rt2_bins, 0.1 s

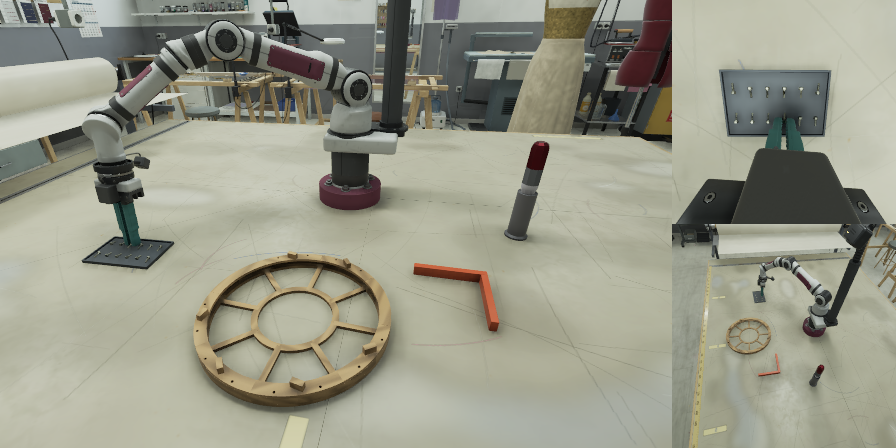R 332 -430 16, 10 -1 -99, -6 -100 0, 6. Camera 882 136 418, -85 -17 -49, -19 98 -1

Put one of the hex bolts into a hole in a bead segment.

0 128 128 132 128 128 128 255
